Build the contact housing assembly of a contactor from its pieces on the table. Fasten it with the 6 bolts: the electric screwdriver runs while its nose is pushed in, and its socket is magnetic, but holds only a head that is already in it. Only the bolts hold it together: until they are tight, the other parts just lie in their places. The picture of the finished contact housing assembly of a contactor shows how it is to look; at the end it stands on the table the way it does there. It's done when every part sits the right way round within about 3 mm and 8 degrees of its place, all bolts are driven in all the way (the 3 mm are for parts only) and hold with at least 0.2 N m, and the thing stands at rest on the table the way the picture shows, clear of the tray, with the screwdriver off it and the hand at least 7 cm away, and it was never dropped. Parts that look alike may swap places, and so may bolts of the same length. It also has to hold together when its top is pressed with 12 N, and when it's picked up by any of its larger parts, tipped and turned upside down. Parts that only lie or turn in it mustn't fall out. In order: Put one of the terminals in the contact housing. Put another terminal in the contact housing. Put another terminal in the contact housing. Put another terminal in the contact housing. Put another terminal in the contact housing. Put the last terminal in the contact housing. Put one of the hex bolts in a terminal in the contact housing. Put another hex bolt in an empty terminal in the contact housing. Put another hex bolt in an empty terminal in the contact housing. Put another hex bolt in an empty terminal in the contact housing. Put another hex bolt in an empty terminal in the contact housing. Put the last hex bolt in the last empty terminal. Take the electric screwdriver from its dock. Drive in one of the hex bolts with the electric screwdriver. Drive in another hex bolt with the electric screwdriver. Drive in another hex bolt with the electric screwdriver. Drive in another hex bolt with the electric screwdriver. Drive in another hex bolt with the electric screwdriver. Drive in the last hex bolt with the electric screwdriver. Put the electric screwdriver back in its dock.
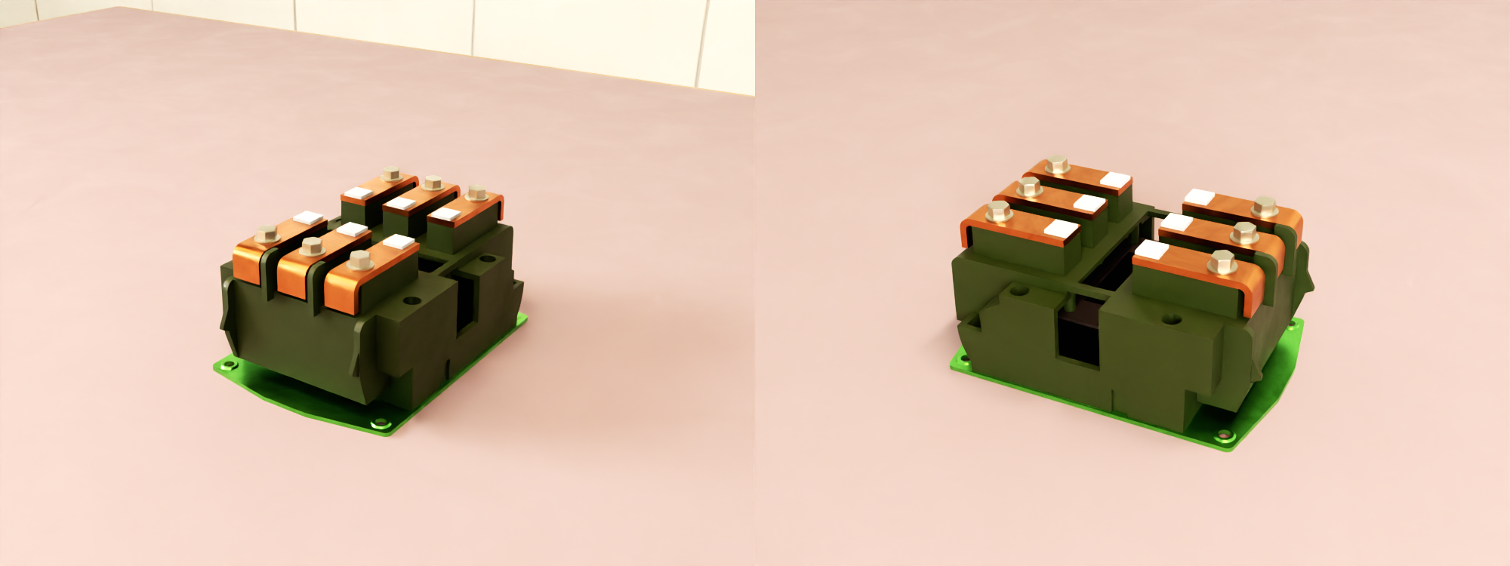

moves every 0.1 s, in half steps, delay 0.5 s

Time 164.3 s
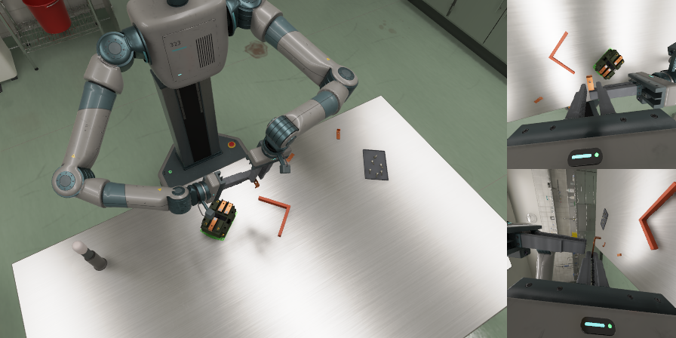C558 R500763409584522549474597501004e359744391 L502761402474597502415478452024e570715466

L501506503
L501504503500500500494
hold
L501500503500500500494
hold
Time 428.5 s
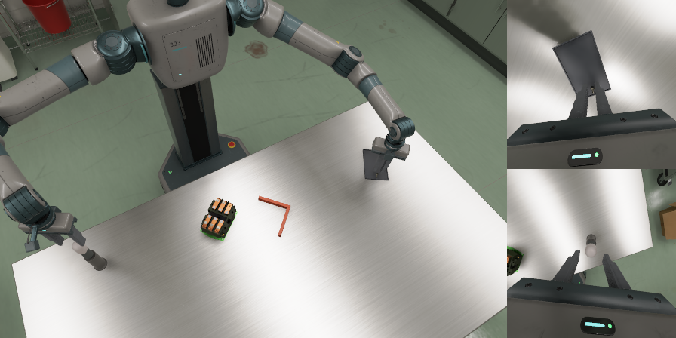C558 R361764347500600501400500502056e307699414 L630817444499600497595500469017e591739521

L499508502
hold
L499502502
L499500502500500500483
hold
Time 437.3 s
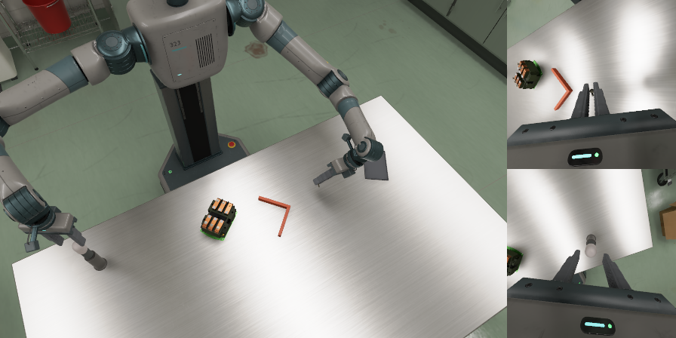C558 R361765347500600501400500502056e307699414 L557804422442582501569548555011e576756504

L372480467536472531500
L372482467536474531500
L375480466536476531500e440528465
L375480466538478530500
L376478464540478531500
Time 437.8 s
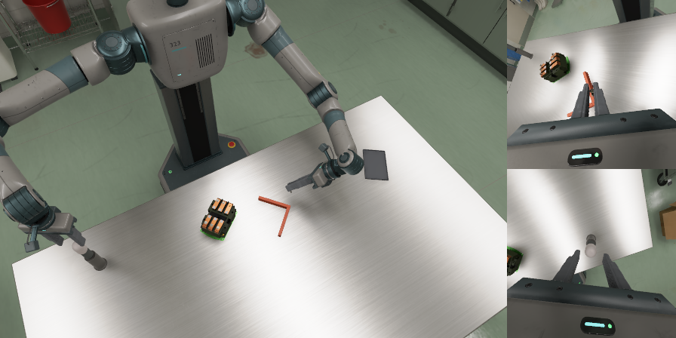C558 R361764347500600501400500502056e307699414 L528800414425566502541544580011e565764496

L375478466540480531500
L378478465540480531500
L397490471534484525500
L428512481524488518500
L460522490515494510500
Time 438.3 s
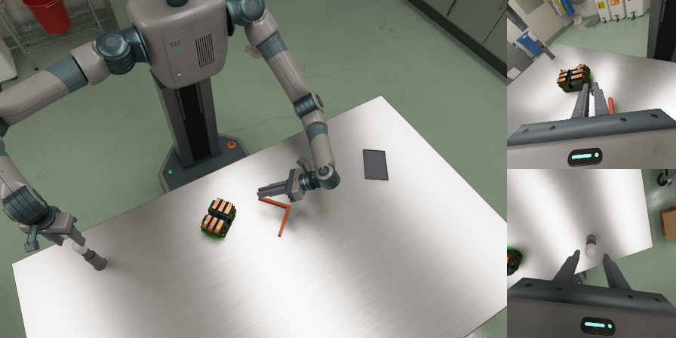C558 R361764347500600501400500502056e307699414 L500796406411546503516525596011e551771488

L483518498
hold
hold
hold
hold
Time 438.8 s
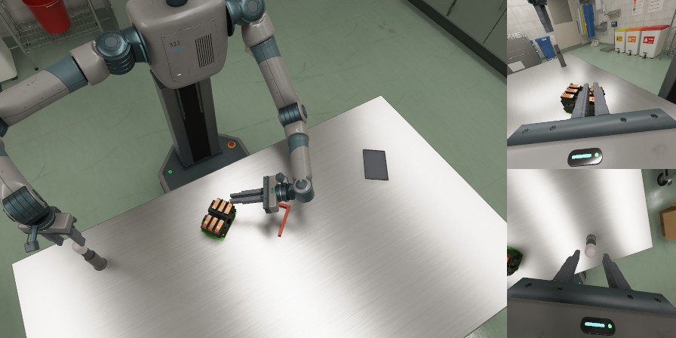C558 R361765347500600501400500502056e307699414 L477795399404527501501501600011e538776483

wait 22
L504500502499498502500
L504502502
L504504502
L504502502499498502500
L502502501
L501502503
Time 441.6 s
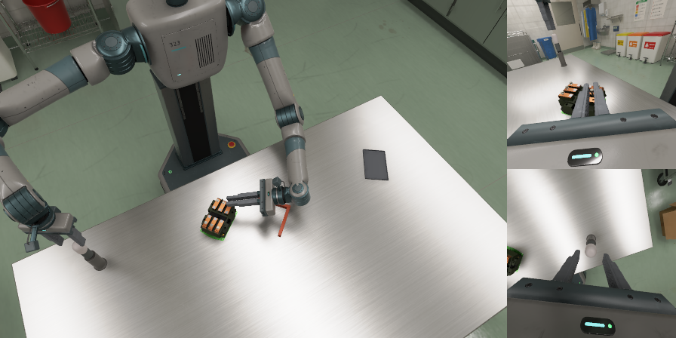C558 R361764347500600501400500502056e307699414 L476797399403526501501499600011e537776483

hold
L501500503
L501500503
hold
L501500503
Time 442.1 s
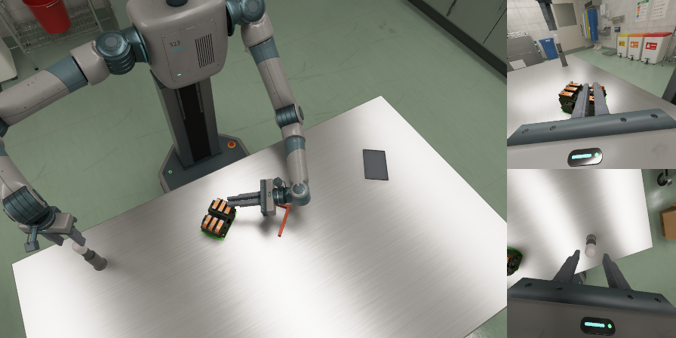C558 R361764347500600501400500502056e307699414 L477798398403525499499499600011e537777484

L499500502
hold
hold
L501500503
L503500504
hold
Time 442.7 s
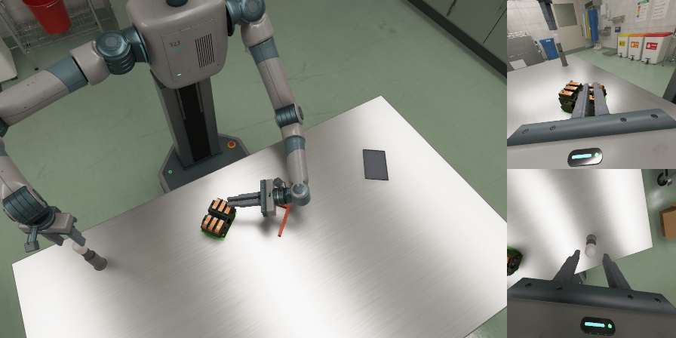C558 R361764347500600501400500502056e307699414 L477799398403525499499499600011e536777484

L503498504
L500498504
L500500504
hold
L499500502
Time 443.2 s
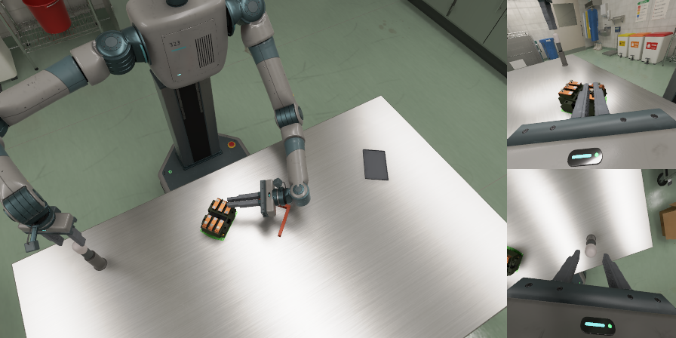C558 R361764347500600501400500502056e307699414 L477799398403525499499499600011e536777484

hold
L500500500
hold
L504500502
L501498503
L501500503
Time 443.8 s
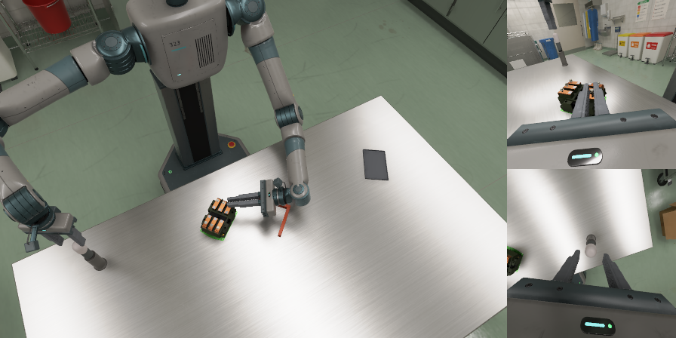C558 R361764347500600501400500502056e307699414 L477800399403525499499499600011e536777484

L498500504
hold
hold
L501500503
hold
L501500503
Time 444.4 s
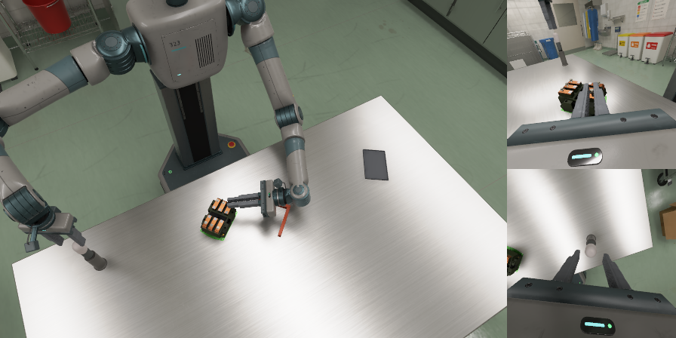C558 R361764347500600501400500502056e307699414 L477800398403525499499499600011e536777484

L501500503
hold
hold
hold
hold
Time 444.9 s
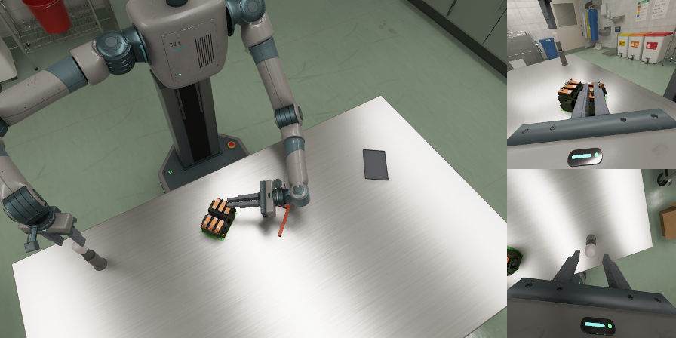C558 R361764347500600501400500502056e307699414 L477801398403525499499499600011e536777484

hold
hold
Le457512490
hold
hold
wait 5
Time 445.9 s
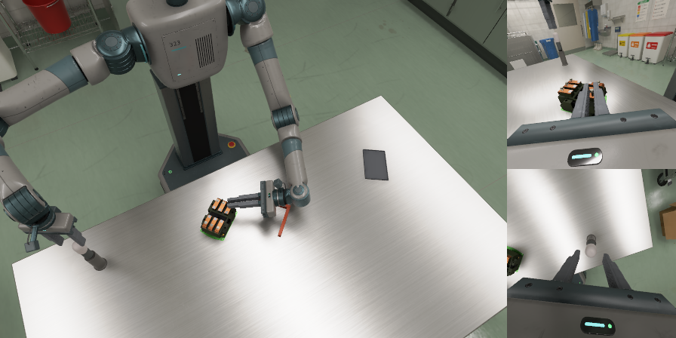C558 R361764347500600501400500502056e307699414 L477801398403525499499499600011e531779483

hold
hold
hold
hold
L501500503
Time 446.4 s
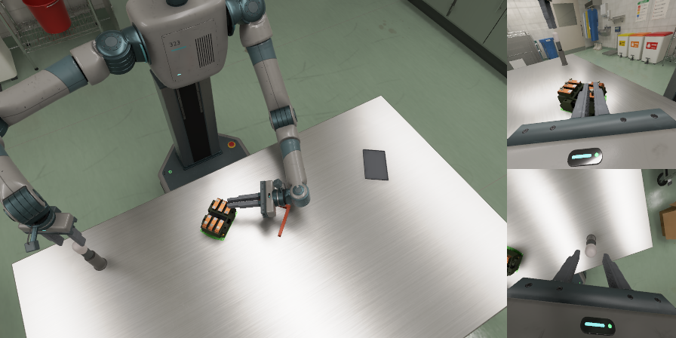C558 R361764347500600501400500502056e307699414 L477801398403525500499499600011e531779483

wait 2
L501500503
hold
L501500503
L499500502
hold
L501500503
hold
L501500503
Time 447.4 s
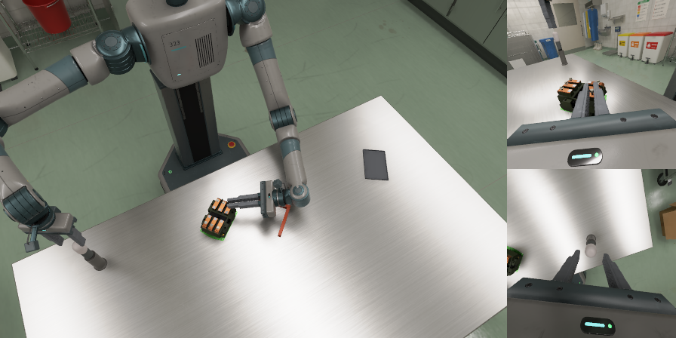C558 R361764347500600501400500502056e307699414 L477801398403525499499499600011e531779483

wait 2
L501500503
hold
L501500503
L501500503
hold
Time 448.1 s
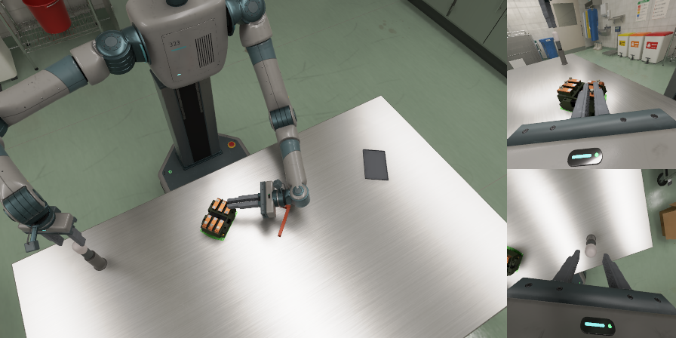C558 R361764347500600501400500502056e307699414 L477802398403525499499499600011e530779483

L501500503
hold
hold
L501500503
hold
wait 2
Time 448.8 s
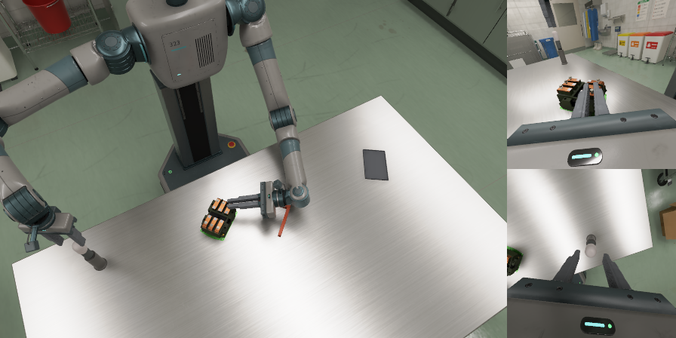C558 R361764347500600501400500502056e307699414 L477802398403525499499499600011e530779483

hold
Le481504492
hold
hold
hold
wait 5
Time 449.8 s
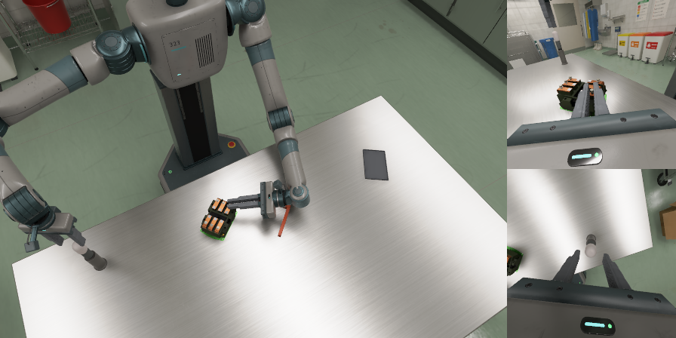C558 R361764347500600501400500502056e307699414 L477802398403525499499499600011e528780482

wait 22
L498500504
hold
L498502504
L499500502
hold
hold
hold
L501500503
hold
hold
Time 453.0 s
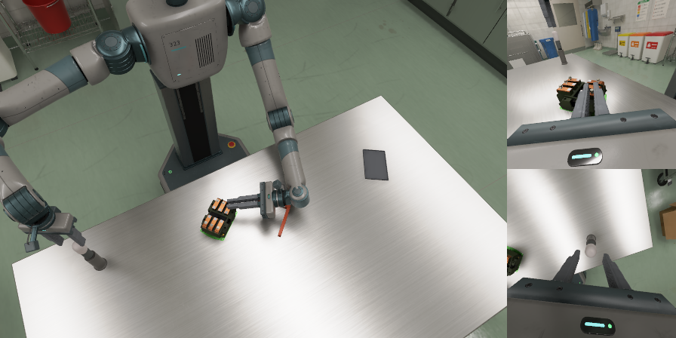C558 R361764347500600501400500502056e307699414 L476803398403525500499499600011e528780483

hold
hold
hold
hold
Le490500492
hold
hold
L499502502500500500500
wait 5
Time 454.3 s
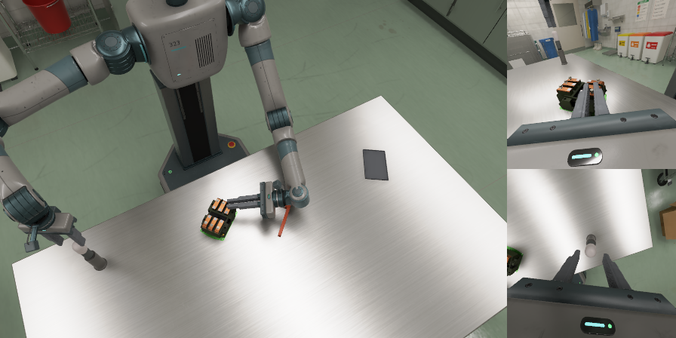C558 R361764347500600501400500502056e307699414 L476803398403525500499499600011e527780482

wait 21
L499502502500500500514
L499500502500500500506
hold
hold
L501496503
hold
hold
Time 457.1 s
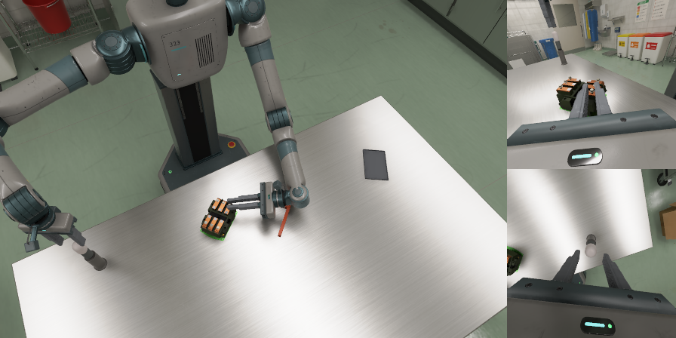C558 R361765347500600501400500502056e307699414 L476803398403524500500499600023e527780482

hold
hold
hold
hold
hold
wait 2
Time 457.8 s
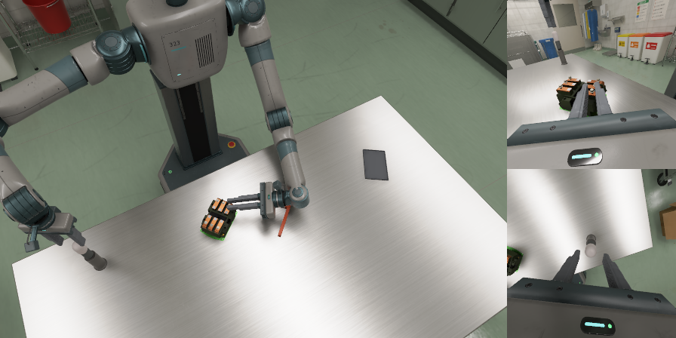C558 R361764347500600501400500502056e307699414 L476803398403524500500499600017e527780482

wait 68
R501498503500500500503
R503512504
R503534504500500500494
R505556503
R504570502497500501491
R503578504
R501582503
R501574503
R501560503500500500497
R499542502
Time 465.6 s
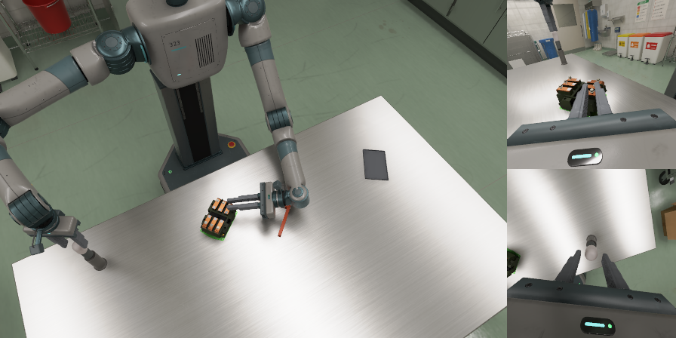C558 R361773347500600501400500502049e308701413 L476803398403524500500499600017e527780482

R501528503
R501516503
R501506503498500499460
R501500503498500499460
R501500503500500500490
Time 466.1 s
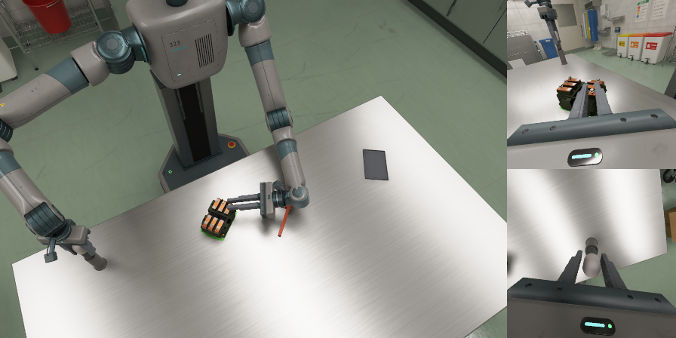C558 R361789347500600501400500502046e309704412 L476803398403524500500499600017e527780482

R501500503500500500490
R501500503500500500490
hold
hold
hold
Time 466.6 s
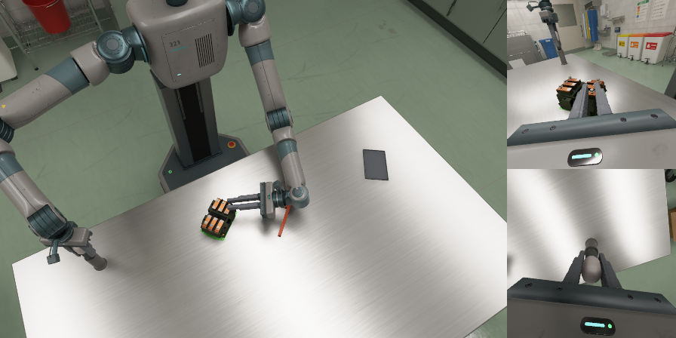C558 R361791347500600500400500502034e309705412 L476803398403524500500499600017e527780482

hold
hold
hold
hold
hold
hold
hold
Re502520501
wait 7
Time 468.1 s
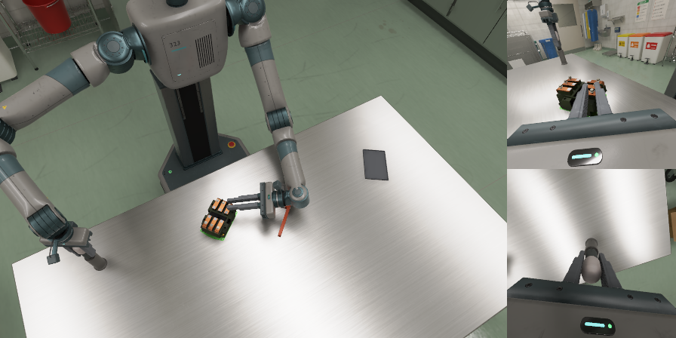C558 R361791347500600500400500502034e309707413 L476803398403524500500499600017e527780482

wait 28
R501492503 L501494503
R501470503 L508480502
R501442503 L518464505500500496500
R501414503 L530450512500500488500
R500404504 L545450522500500475500
R500402504 L566462534499500452500e574476520
R504404505 L582472542500500434500e606458524
R512406507 L594482549499500422500e620440522
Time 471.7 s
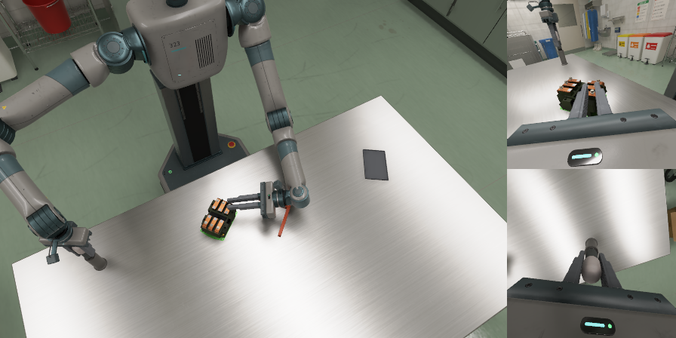C558 R361788347500600500400500502034e308706413 L477800398403525500499499600017e528780482

R529414514 L597486553499500418500e632420517
R560440524 L598488554500502416500e628402508
R589470533 L600488555501502414500e622386498
R608490536 L605486553501500414500e610372490
R614500537 L606482551499500418500e595364484
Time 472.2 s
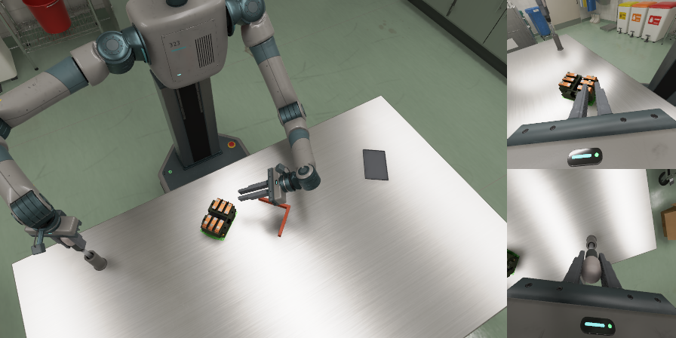C558 R362767348500600500400500502034e307701414 L492792405419559499499500600017e545774488

R615502540 L598480549500500425500e574370481
R613502543 L582482542501500439500e550390479
R612502545 L551486528501500464500
R613500543
R616500543 L506496506502502496500
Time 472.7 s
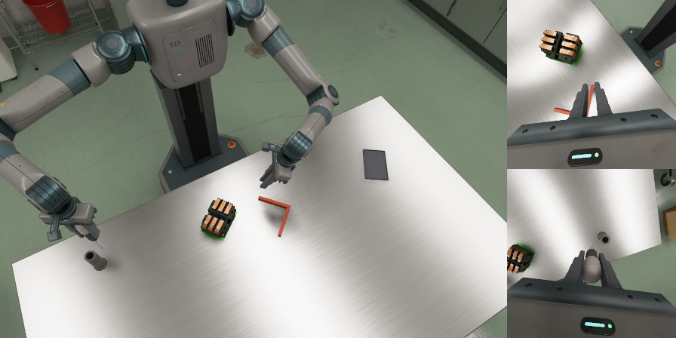C558 R380760354500600500400500502034e314704406 L514790416472596499499501600017e572750488

R617500541
R616502543
R616504543
R615504544e597508452
R616506545e600498454
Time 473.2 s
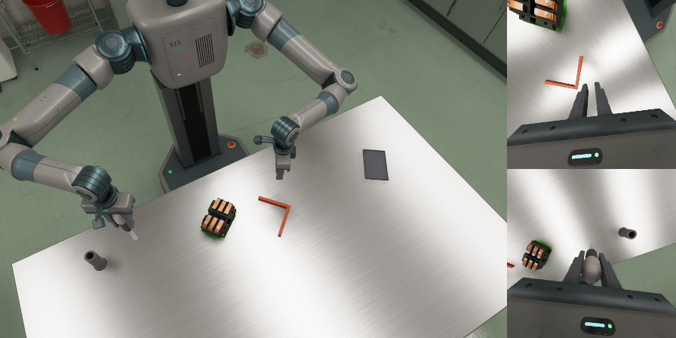C558 R405761363500600500400500502034e328709395 L525787421500600499499501600017e578736486

R616504547
R618504546e610490462
R616504545e612486466
R608508541
R579522530
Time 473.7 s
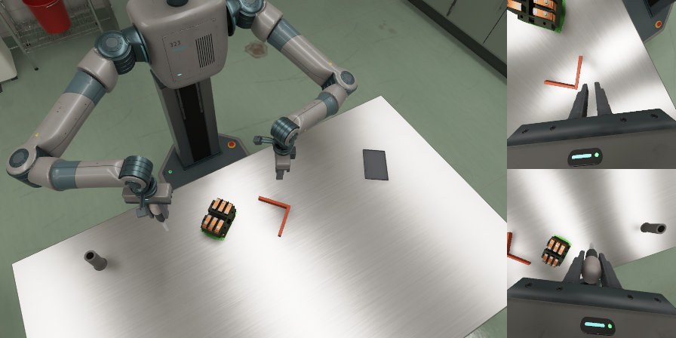C558 R431763371499600500400499502034e349712385 L525788421500600500499500600017e578736486

R549530520 L499498502
R519524511
hold
hold
hold
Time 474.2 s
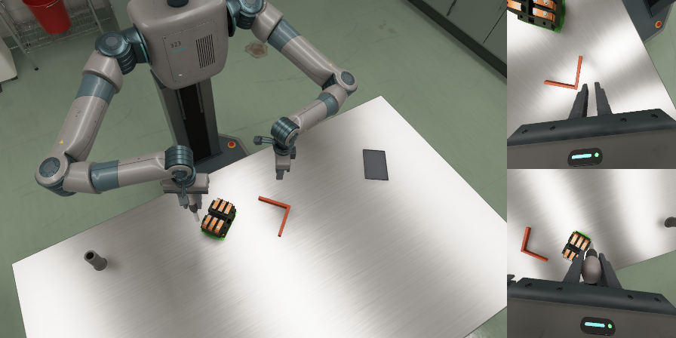C558 R455766380499600500400499502034e371712378 L525788421500600500499500600017e578736486

hold
hold
hold
hold
hold
hold
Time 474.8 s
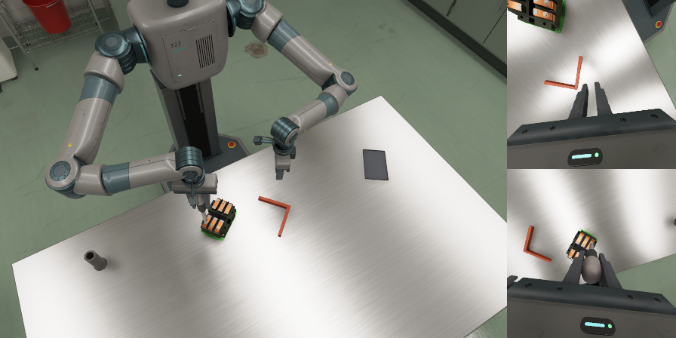C558 R457769381500600500400500502034e373714378 L525788421500600500499500600017e578736486

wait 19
R499500502
R497504501
R497508501
R497508501
R499508502
R499510502
R501510503
R500512504
R500512504
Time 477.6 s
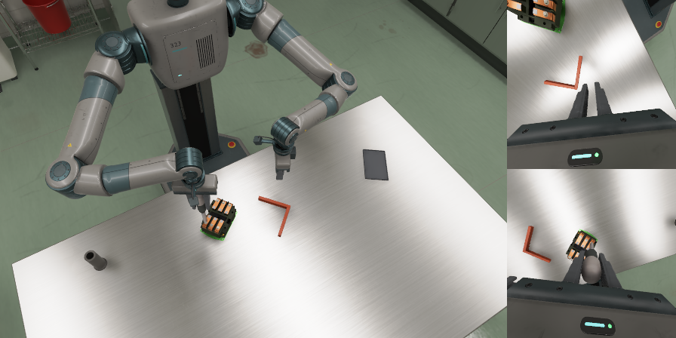C558 R457771381500600500400500502034e373715378 L525788421500600500499500600017e578736486

R498512504
R499512502
hold
hold
hold
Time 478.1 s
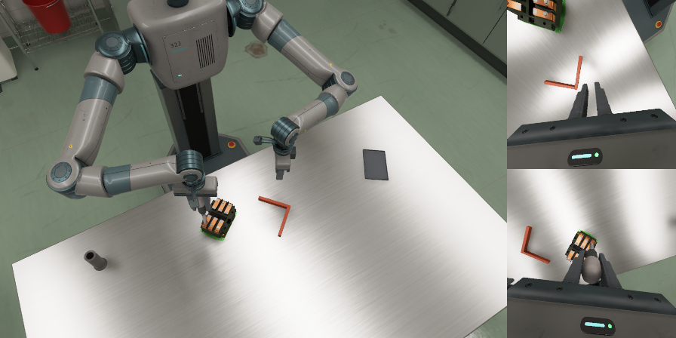C558 R457773381500600500400500502034e373716378 L525788421500600500499500600017e578736486

R501506503500500500500
hold
R501508503
hold
hold
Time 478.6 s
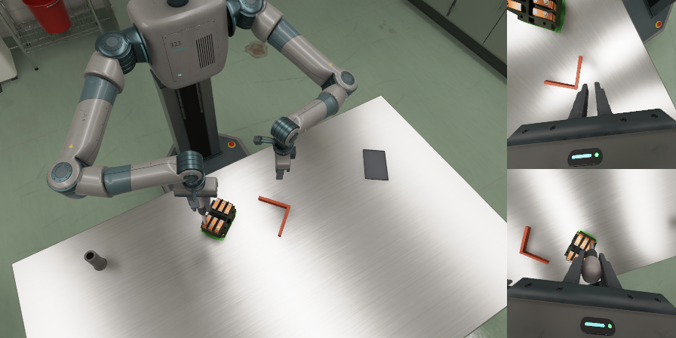C558 R457774381500600500400500502034e373717378 L525788421500600500499500600017e578736486

hold
hold
hold
hold
hold
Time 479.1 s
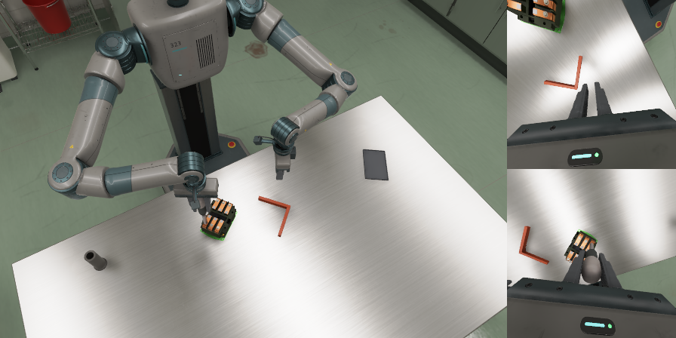C558 R457775381499600501400499502034e373717378 L525788421500600500499500600017e578736485

Re504542509
hold
hold
hold
hold
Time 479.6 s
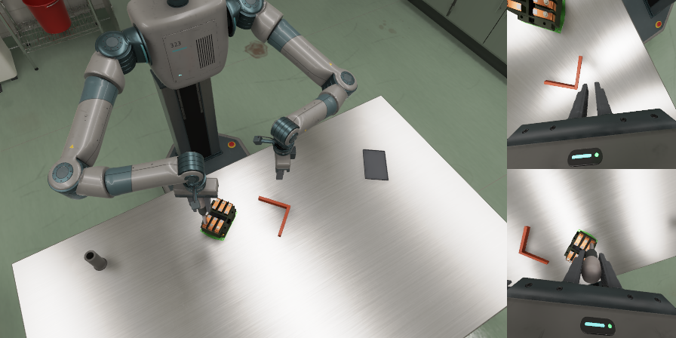C558 R457775381499600501400499502034e373717378 L525788421500600500499500600017e578736485

hold
hold
hold
hold
hold
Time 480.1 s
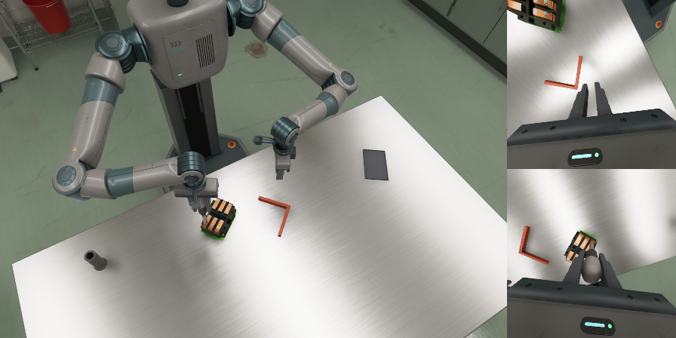C558 R457775381499600500400499502034e374722379 L525788421500600500499500600017e578736486

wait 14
R499504502
R498506504
hold
R499506502
R499508502
hold
hold
hold
R499508502
hold
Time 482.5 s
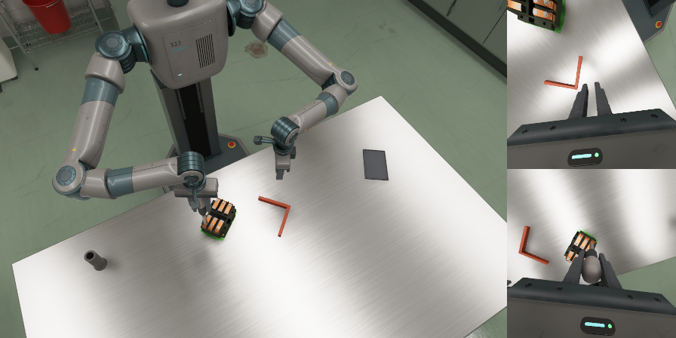C558 R457775381499600500400499502034e374722379 L525788421500600500499500600017e578736486

hold
hold
R498508504
hold
hold
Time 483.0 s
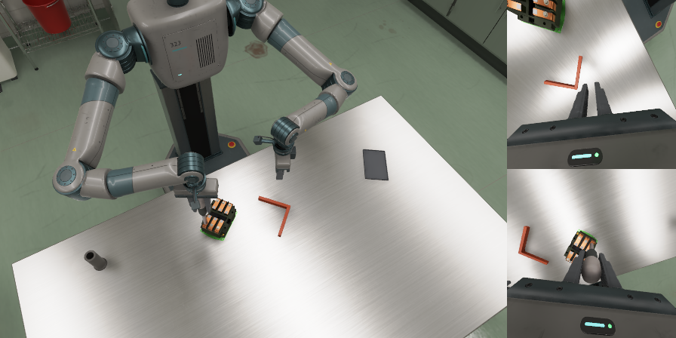C558 R457776381499600500400499502034e374722379 L525788421500600500499500600017e578736486

hold
R499508502
hold
hold
R499508502
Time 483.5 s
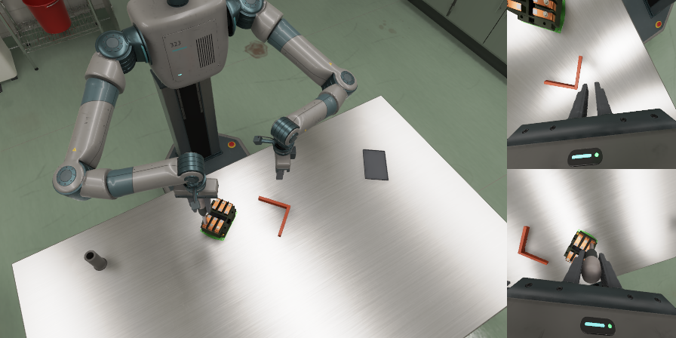C558 R457776381499600500400499502034e374722379 L525788421500600500499500600017e578736486

hold
hold
hold
hold
hold
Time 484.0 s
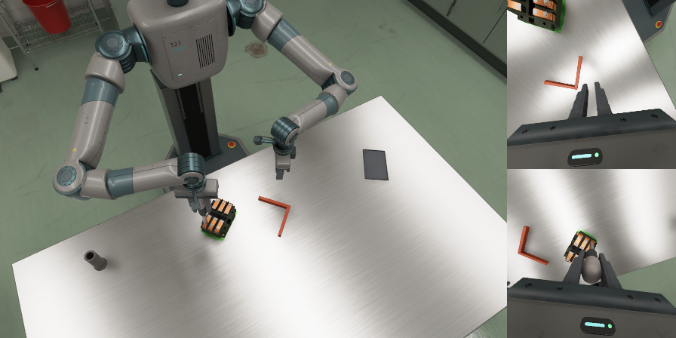C558 R457777381499600500400499502034e374722380 L525788421500600500499500600017e578736486

hold
Re506536510
hold
hold
hold
hold
